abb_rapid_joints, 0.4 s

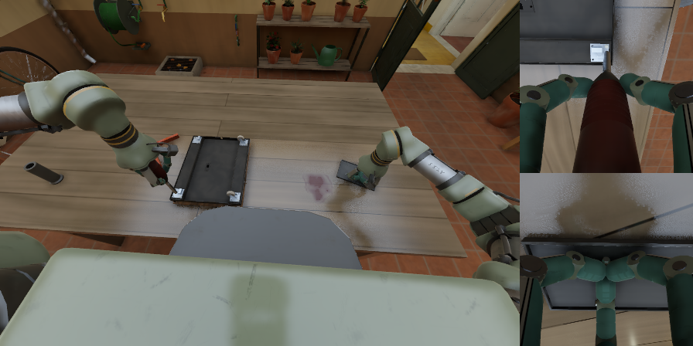R joints 41 54 -51 99 -154 106 143, 476 -369 763, 9 -3 -100, 77 63 5, 1, tips 0 -9 131, 7 4 131, -7 3 131. L joints 103 70 -103 137 -120 104 -116, 332 307 948, 0 -1 -100, -86 -51 0, 25, tips 0 22 145, 15 -12 144, -19 -8 144. Torso joints 349. Base. Camera 94 5 1370, 53 4 -85, 7 -100 0
T_ROB_R: MoveAbsJ [41.2,54.3,-51.1,99.1,-154.5,105.5,142.9], vmax, fine, tool0;
T_ROB_R: g_MoveTo 0.6;
T_ROB_R: Set_thumb [0.0,-9.1,131.2];
T_ROB_R: Set_index [7.3,3.9,131.3];
T_ROB_R: Set_middle [-6.7,3.3,131.3];
T_ROB_L: MoveAbsJ [103.1,70.5,-102.7,137.1,-119.8,103.7,-115.8], vmax, fine, tool0;
T_ROB_L: g_MoveTo 24.8;
T_ROB_L: Set_thumb [0.0,21.9,145.0];
T_ROB_L: Set_index [14.6,-12.5,144.3];
T_ROB_L: Set_middle [-18.6,-7.5,144.5];
Set_torso [349.3];
Set_base [0.0,0.0,0.0];

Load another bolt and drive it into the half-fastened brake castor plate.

T_ROB_R: MoveAbsJ [43.4,55.5,-51.2,101.1,-153.9,108.3,142.5], vmax, fine, tool0;
T_ROB_R: g_MoveTo 0.0;
T_ROB_R: Set_thumb [0.0,-7.2,130.1];
T_ROB_R: Set_index [4.3,1.9,129.3];
T_ROB_R: Set_middle [-3.9,2.4,129.7];
T_ROB_L: MoveAbsJ [103.3,70.5,-102.6,137.2,-119.7,103.9,-115.9], vmax, fine, tool0;
T_ROB_L: g_MoveTo 9.9;
T_ROB_L: Set_thumb [0.0,0.9,134.0];
T_ROB_L: Set_index [-10.3,3.7,125.3];
T_ROB_L: Set_middle [8.4,6.4,125.5];
